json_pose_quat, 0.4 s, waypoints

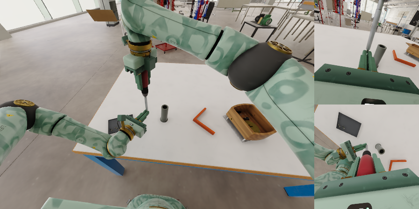R 506 92 1048, 1 2 -100, 87 -50 0, 35. L 496 96 874, 90 -42 -10, -42 -91 0, 2. Base. Head 6 48. Camera 175 8 1299, 67 6 -74, 10 -100 0
{"right": {"position": [0.506, 0.092, 1.048], "rotation": [0.007, -0.866, -0.500, -0.011], "gripper": 0.035}, "left": {"position": [0.496, 0.096, 0.874], "rotation": [0.146, 0.726, -0.161, 0.653], "gripper": 0.002}, "base": [0.000, 0.000, 0.000], "head": [0.096, 0.833]}

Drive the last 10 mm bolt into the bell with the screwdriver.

{"right": {"position": [0.505, 0.093, 1.041], "gripper": 0.025}, "left": {"gripper": 0.005}}
